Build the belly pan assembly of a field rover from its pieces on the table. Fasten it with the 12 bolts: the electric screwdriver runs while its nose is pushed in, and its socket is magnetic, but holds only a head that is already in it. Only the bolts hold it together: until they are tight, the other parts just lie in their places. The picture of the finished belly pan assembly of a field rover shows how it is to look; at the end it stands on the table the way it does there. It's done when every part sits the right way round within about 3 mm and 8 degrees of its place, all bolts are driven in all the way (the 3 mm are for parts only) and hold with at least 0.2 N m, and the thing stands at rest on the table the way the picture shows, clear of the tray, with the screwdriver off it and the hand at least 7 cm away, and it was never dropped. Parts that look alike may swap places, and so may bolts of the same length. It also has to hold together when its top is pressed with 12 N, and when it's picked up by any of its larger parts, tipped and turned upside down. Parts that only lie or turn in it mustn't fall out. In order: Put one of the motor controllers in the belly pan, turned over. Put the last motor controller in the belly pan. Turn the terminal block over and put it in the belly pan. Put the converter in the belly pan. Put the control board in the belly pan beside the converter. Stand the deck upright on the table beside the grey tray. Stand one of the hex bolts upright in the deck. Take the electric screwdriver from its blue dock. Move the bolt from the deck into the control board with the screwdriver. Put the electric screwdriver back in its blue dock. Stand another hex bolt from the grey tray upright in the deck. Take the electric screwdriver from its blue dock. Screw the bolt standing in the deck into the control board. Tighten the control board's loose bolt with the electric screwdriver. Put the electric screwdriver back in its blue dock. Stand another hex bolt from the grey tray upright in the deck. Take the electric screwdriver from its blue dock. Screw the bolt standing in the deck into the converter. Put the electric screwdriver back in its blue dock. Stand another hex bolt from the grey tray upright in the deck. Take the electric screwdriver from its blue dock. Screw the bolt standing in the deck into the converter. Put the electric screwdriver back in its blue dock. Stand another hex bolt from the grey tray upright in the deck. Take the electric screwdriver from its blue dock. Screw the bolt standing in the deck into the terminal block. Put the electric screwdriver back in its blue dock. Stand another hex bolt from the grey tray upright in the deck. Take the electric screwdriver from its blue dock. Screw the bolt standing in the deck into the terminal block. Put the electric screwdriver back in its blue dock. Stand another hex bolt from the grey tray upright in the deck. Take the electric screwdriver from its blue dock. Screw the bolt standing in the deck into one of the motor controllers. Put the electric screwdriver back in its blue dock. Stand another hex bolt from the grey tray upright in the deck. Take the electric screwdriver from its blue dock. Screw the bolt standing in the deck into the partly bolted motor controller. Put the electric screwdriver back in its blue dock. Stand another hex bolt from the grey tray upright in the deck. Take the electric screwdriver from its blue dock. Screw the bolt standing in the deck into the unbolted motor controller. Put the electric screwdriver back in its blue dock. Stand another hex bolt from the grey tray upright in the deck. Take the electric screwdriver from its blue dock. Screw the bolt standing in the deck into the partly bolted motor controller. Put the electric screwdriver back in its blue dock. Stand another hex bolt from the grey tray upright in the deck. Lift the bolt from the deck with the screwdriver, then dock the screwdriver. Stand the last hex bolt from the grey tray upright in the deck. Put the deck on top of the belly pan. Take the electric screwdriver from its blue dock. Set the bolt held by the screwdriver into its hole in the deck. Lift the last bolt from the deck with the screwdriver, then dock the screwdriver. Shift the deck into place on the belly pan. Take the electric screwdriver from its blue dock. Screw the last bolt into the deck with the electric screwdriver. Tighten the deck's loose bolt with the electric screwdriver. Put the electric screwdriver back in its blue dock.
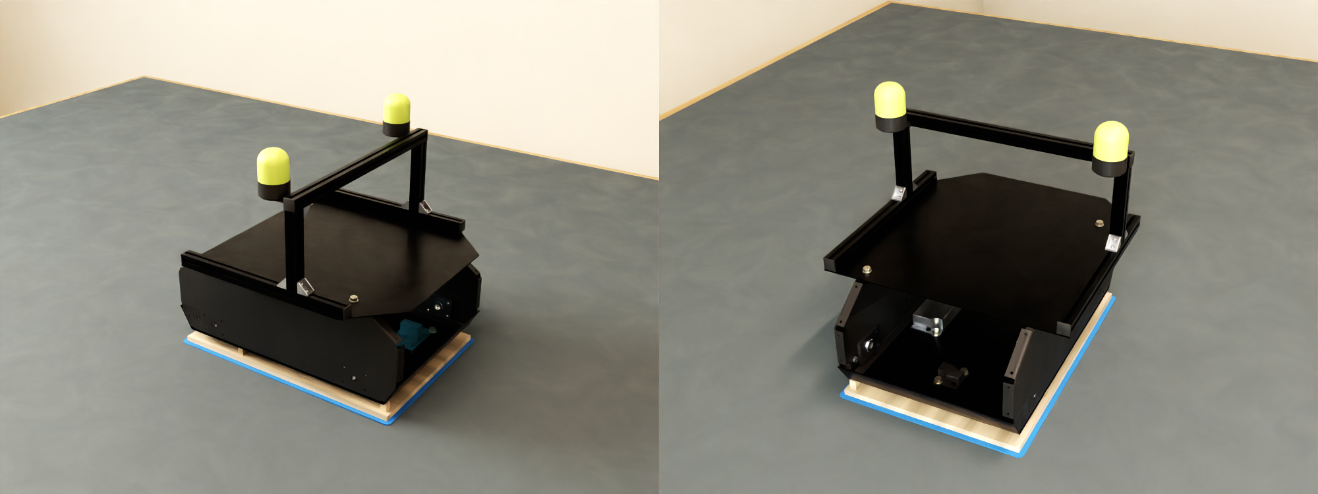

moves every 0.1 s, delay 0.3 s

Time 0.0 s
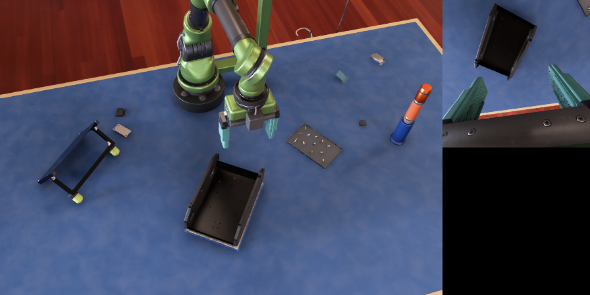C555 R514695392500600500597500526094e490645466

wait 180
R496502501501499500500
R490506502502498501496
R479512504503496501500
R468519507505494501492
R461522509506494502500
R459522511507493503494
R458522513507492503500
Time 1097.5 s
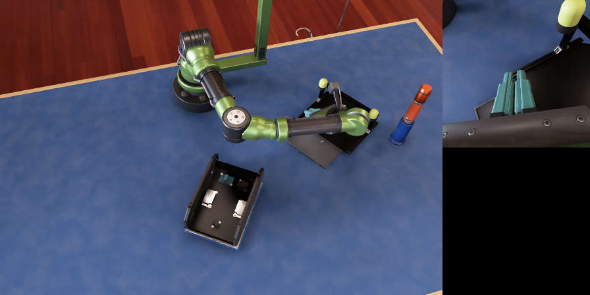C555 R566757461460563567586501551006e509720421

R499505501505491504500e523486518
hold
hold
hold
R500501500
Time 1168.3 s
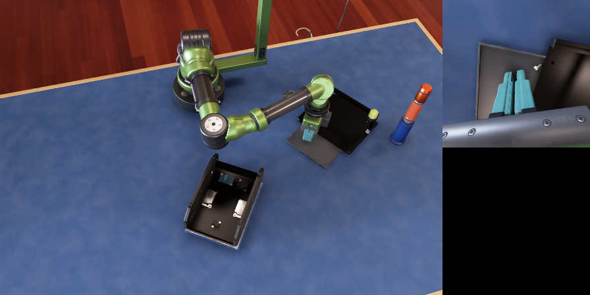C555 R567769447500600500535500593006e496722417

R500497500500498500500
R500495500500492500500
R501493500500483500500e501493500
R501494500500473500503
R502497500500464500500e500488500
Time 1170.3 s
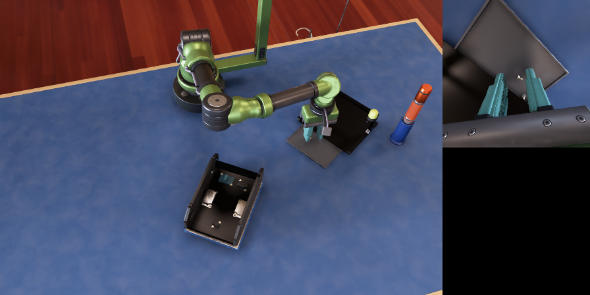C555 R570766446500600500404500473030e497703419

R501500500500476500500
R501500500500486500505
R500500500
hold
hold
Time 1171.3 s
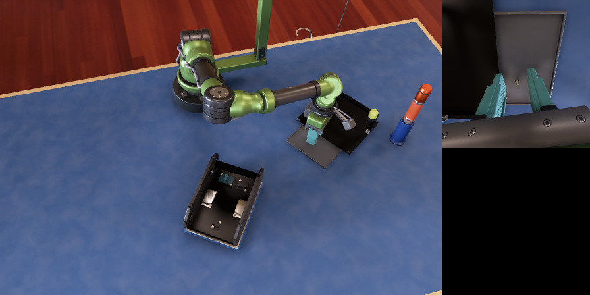C555 R571766445500600500446500416035e498698420

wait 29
R500500500500500500492
hold
hold
hold
R500500500500500500492
hold
R500500500500500500497
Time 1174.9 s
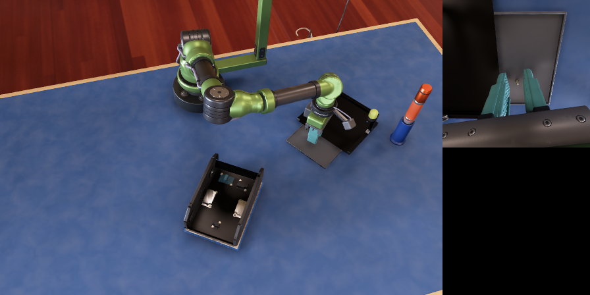C555 R571766445500600500446500416024e498698420

hold
hold
R501500500
R501501499
R501503499500501500500
R501505500
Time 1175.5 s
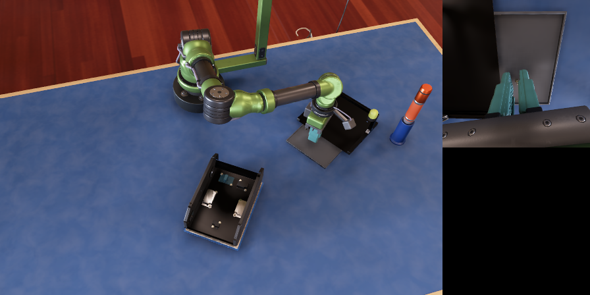C555 R571766445500600500446500416013e498698420

R501507500
R500507500
R500505500e499506498
hold
hold
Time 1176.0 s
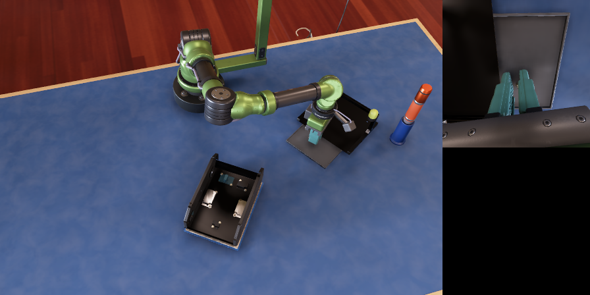C555 R571769445500600500445500416013e499699420

hold
R500500500500500500495
hold
R500500500500500500495
R500500500500500500496
R500500500500500500497
hold
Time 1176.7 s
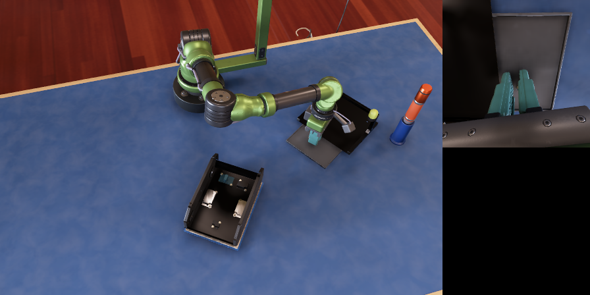C555 R571770445500600500445500416013e499701420

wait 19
R500499500
R500494500500501500500
R500488500499504499500
R500480501498511497500
R500473502496519495500e493488501
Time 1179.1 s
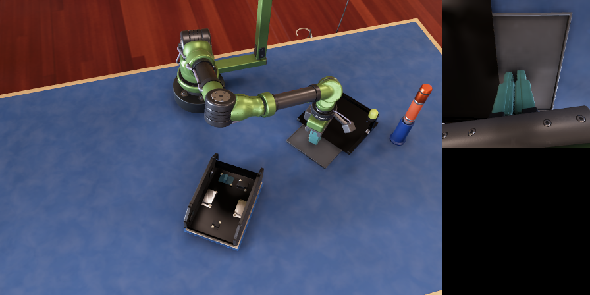C555 R571770445500600500445500416006e499701420

R501471502493528494500
R501474501490535493500e501484505
R501477502488539493500
R500480502488540495500e516480511
R498484502487540497500
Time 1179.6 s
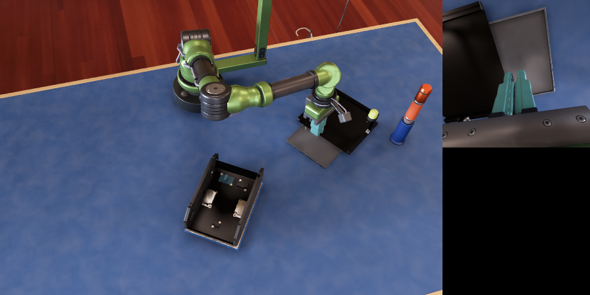C555 R571758446506600492424500436006e496695421

R496488502486540499500e527481518
R495491502486540501500
R495494503487540503500
R494496504488540505500e534492523
R494498506488540507500
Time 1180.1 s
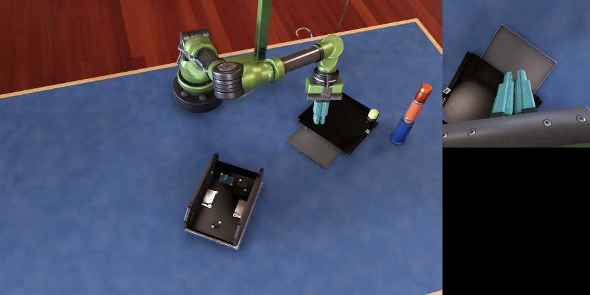C555 R571748447498594465400500505006e505684428

R494499507489540509500e532502522
R494501509491540510500e529503522
R493504510493539512500e527500525
R494506510495539513500e525500526
R496508511497540513500e523505522
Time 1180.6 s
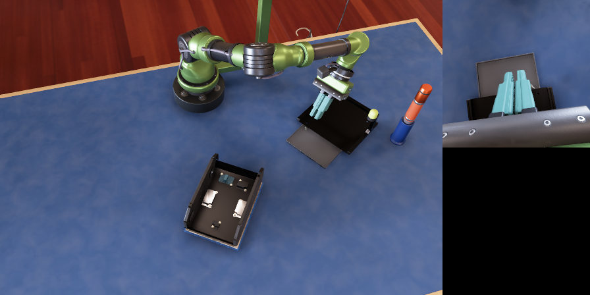C555 R568746449457582461433500574006e524680440

R497511512498540513500e520512516
R498515513500539513500e517519508
R499519514503539513500
R500521513505537511500
R501521511505534510500
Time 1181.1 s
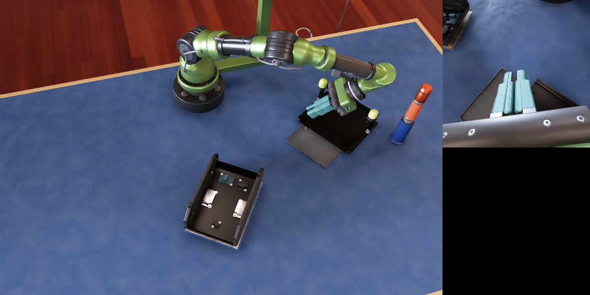C555 R565749455425566497495499600006e537683452

R502517508504525507500
R501511505503516504500
R501505502502508502500
hold
hold
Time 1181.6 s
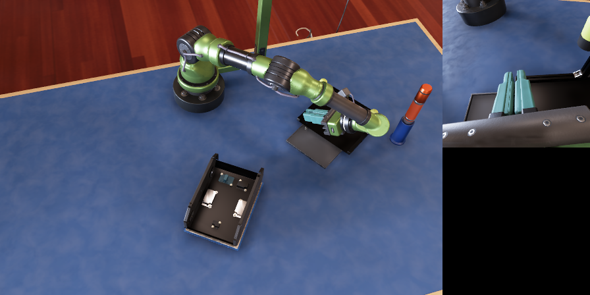C555 R565760462431546555563500578006e537698444

hold
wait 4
R499501500
R499504500
R499506500
R499505500
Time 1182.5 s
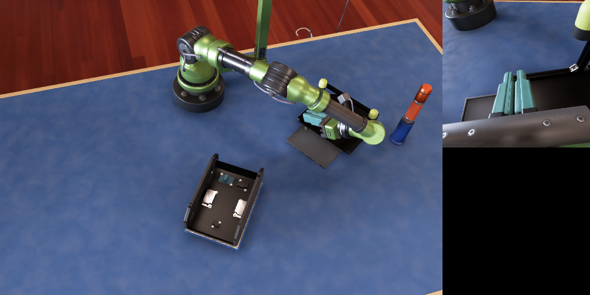C555 R565761462434544561568500573006e536700442

R500504500
R501503500
R501502500
R500502500
R500502500
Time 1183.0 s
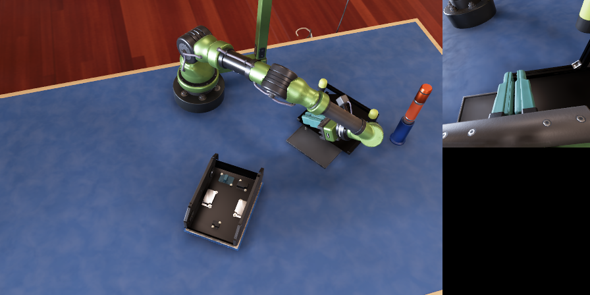C555 R565764462434544561568500573006e536701441

R500502500
hold
R500502500
hold
hold
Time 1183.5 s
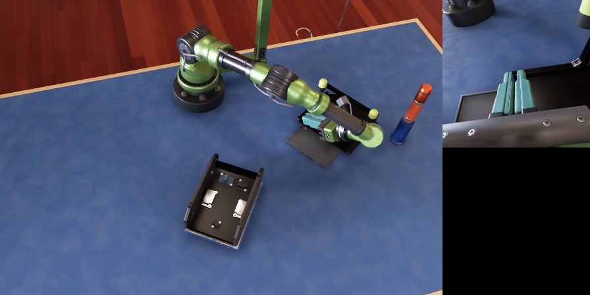C555 R565765463434544561568500573006e537702442

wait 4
R501500501
R502500502
hold
R500500501500500500505
R500500500
hold
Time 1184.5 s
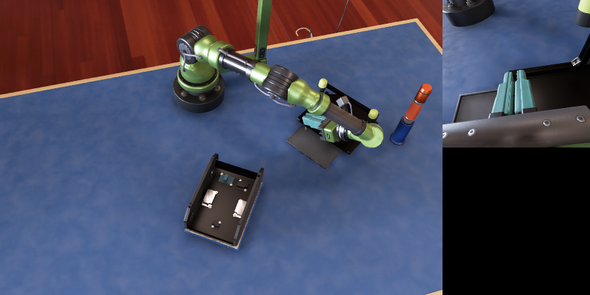C555 R566765463434544561568500573006e537702442

hold
hold
R500498500
R500496500
R500492500
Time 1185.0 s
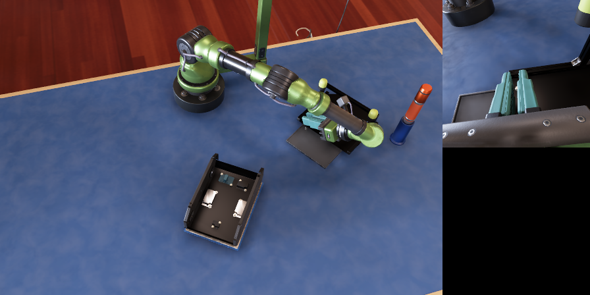C555 R566765463434544561568500574011e537702442

R500489500500500500509
R500489500
R500490500500501500523
R500493500
R500497500500500500500
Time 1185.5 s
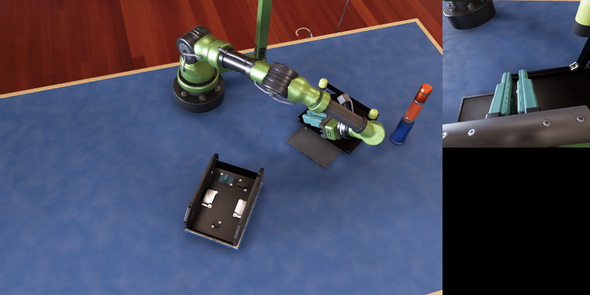C555 R566762463434544561568500574011e537700442

R500499500
hold
hold
hold
hold
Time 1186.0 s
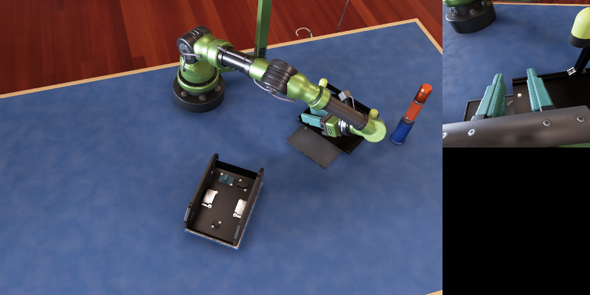C555 R566759463434544561568500573034e536698442

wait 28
R500498500
R500492500499499499500
R500483501498499498504
R501472501496498496500
R502464501494497493500
R503460501492497491500
R505458500492496490500
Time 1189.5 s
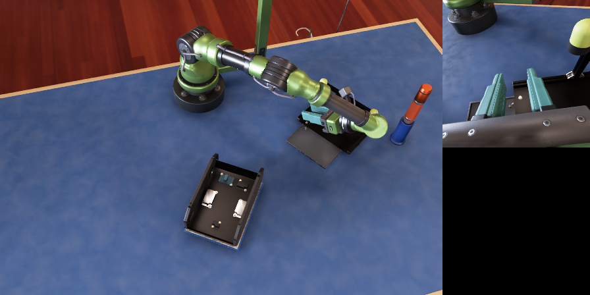C555 R566755463434546560568500574034e535694443

R508458499491495489500
R511458498490495487500
R515459497489494486500e490475516
R520462496489494484504
R526464495488493483500
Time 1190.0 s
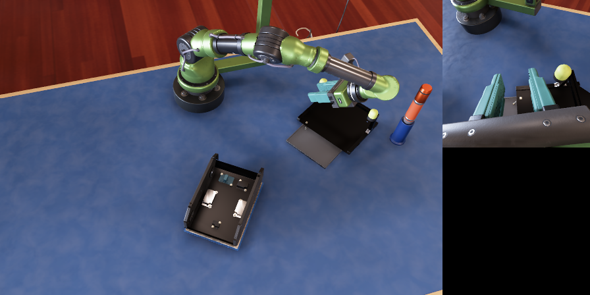C555 R568733463440565547562500578038e529675449

R531466493488493482506
R536470492488493480500
R540475490488493479500
R544479489489492478500
R547484488489493478504
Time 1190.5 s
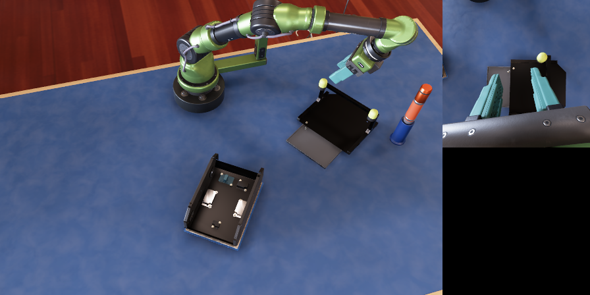C555 R579714461458587526553500585044e527664459

R548492487490493479500
R549499487491493480500
R549504487493494481500
R548509488494495483503
R545513490495495485500
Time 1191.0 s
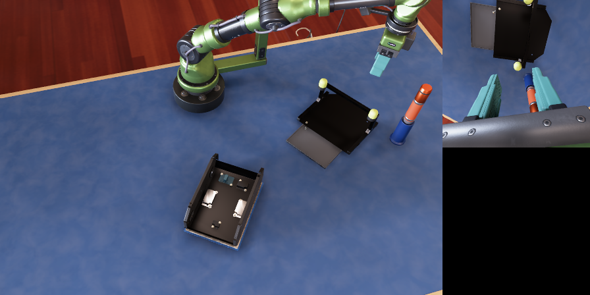C555 R605702454497600501540500592048e532666465

R539514491496496487500
R529511493497498490500
R518507496498498494500
R509504499500499497500
hold
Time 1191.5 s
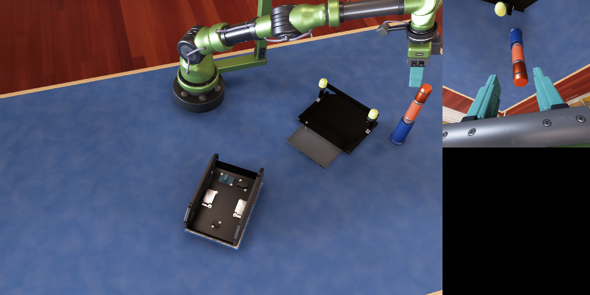C555 R629706449527596491530500595051e540675466

hold
hold
hold
hold
hold
hold
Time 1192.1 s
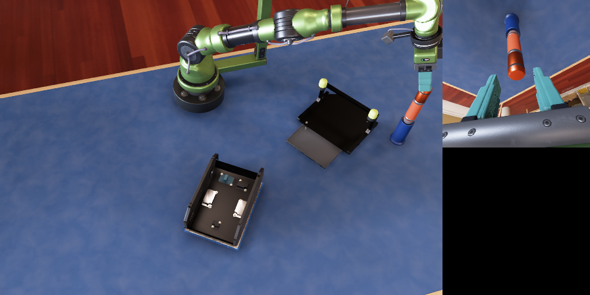C555 R634708448533594490529500596051e542677466

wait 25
R501503499
R504512499
R507523498e502509492
R509532497
R510536496
R508533498
R504525499
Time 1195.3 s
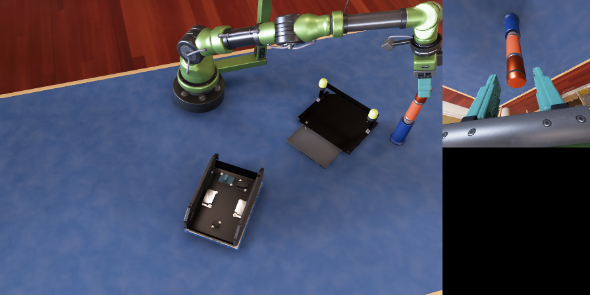C555 R636715447533594490529500596051e543679465

R502517499
R501511499
R501505500
hold
hold
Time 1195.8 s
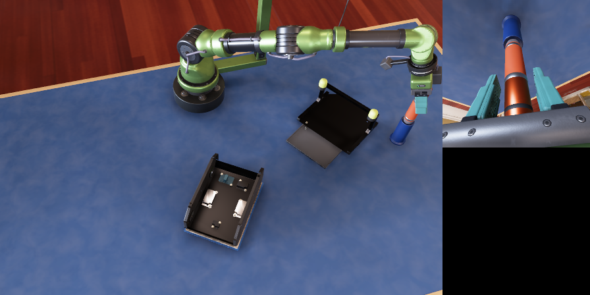C555 R639728446533594490529500596051e543684461

R500500500499500500460
R500500500499500500460
R500499500500500500460
R500499500500500500460
R500500500500500500490
R500500500500500500490
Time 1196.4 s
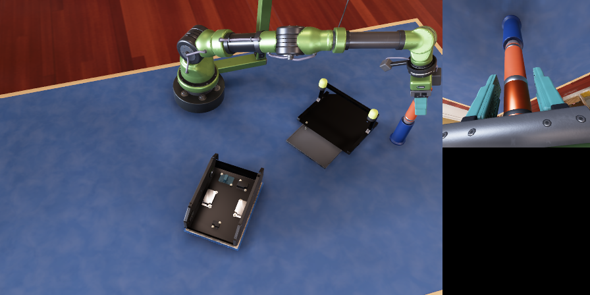C555 R639730446533594490529500596051e543684461

R500500500500500500490
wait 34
R500499500
R500496500
R500492500
R500486500500500499500
R499481501
R497477501499500498500
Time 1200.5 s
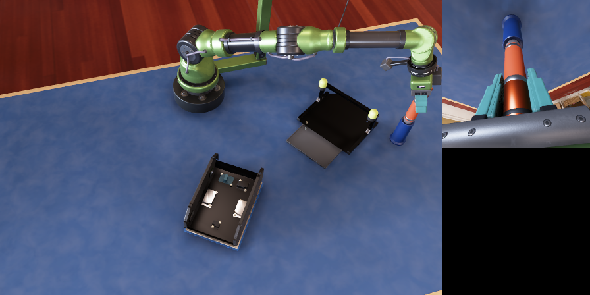C555 R639729446533594490529500596034e544684461

R495475501498500496500
R493473501498500495500e483481491
R493471503499500495500
R493469503499500496500
R491470504500500497500
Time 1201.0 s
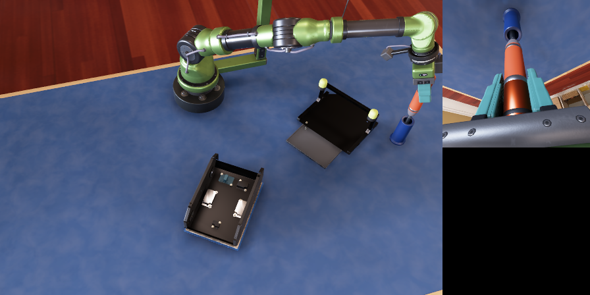C555 R637718446537592488529501596034e541679462

R484478509500501498500
R476486516499502497500
R468494522499502496500
R463499525500502496500e454471493
R461501526500502496500
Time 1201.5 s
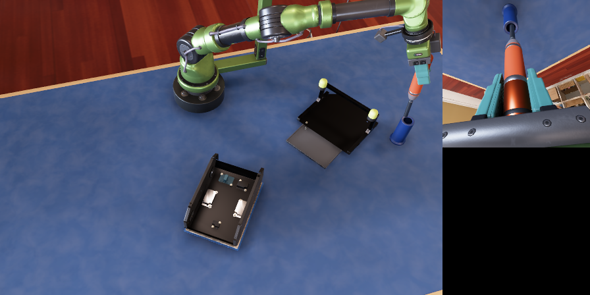C555 R631704450543589486530500595034e532669459

R461500522500502496500
R462500511500502497500
R463500499e461485504
R463502488500501501500
R462506484501501502500
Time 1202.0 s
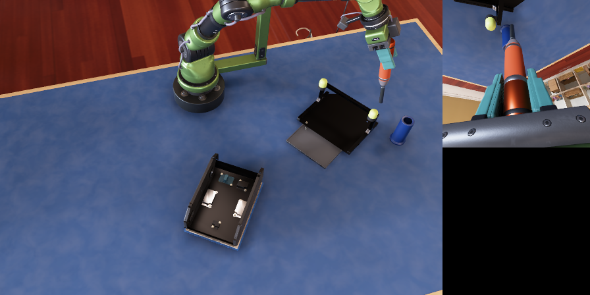C555 R611703462550585483534499594034e508653458

R459511490501500504500e466496499
R457514497501500506500
R455516502502500507500
R454517504502499507500
R454518504502499507500
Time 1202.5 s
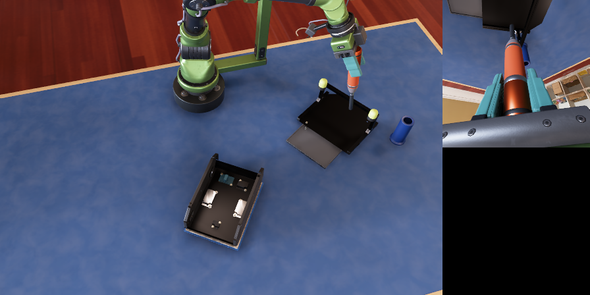C555 R589708458547587483535499594034e487647460

R456517504502500507500e471508491
R464517502502500506500
R473516501501500504500
R484512500501500503500
R493507500
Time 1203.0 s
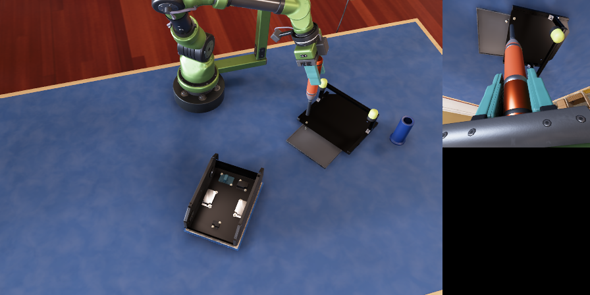C555 R564718460536592486535501594034e470648459

R498503500
hold
R500499500
hold
hold
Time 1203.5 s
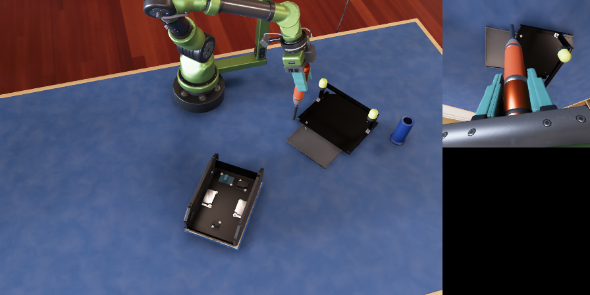C555 R558723460532594487535501594034e465650457

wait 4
R502499500
R507501500
R513503501
R518504501
R520505501
R518506501
R514506500
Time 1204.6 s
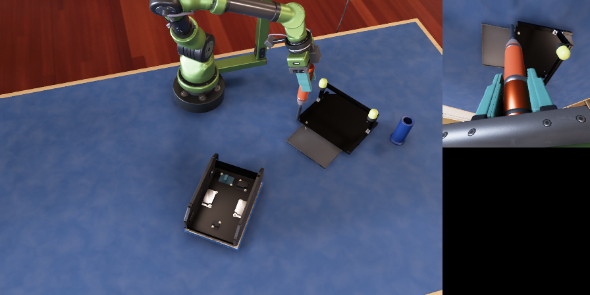C555 R562724460532594487535501594034e469649457

R508504500
R503502500
hold
hold
hold
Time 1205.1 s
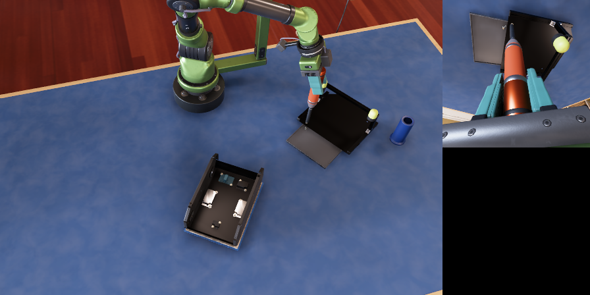C555 R570727460532594487535501594034e479647459

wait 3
R499500501
hold
R500501501
R500502500
R500502500
R500502500
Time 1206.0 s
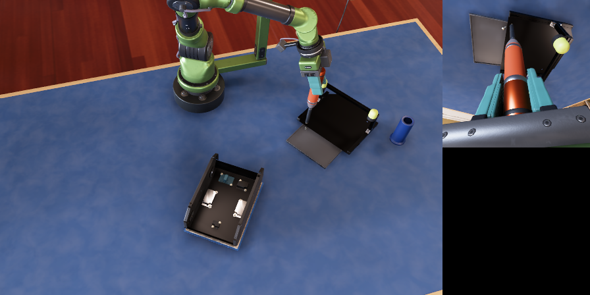C555 R570728460532594487535501594034e479647459

R500504500
hold
R500503500
R500504499
hold
